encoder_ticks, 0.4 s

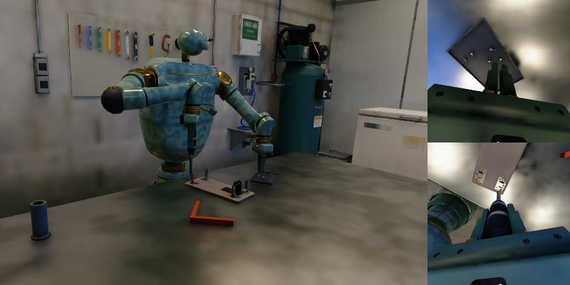R joints 84 49 -76 129 125 -122 75, 386 -185 176, 0 0 -100, 71 -71 0, 33. L joints 51 24 -50 97 96 -134 169, 483 139 41, 0 0 -100, -93 37 0, 6. Torso joints 282. Base. Camera 1353 -945 447, -72 66 -21, 67 75 4
3003,2605,1186,3517,3473,664,2903,33,2626,2316,1474,3151,3140,526,3967,6,282,0,0,2048

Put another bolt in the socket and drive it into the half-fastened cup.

2987,2603,1185,3515,3452,670,2898,0,2609,2314,1480,3141,3109,546,3913,8,282,0,0,2048
